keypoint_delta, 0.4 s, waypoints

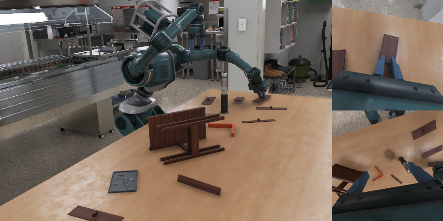R 154 226 1811, 0 100 0, 52 0 85, 110. L 576 563 2056, 40 78 48, 77 0 -63, 17. Base. Camera 595, -2 29 96, 100 5 0

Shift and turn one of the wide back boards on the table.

L499511500488501510514500489 B500500500
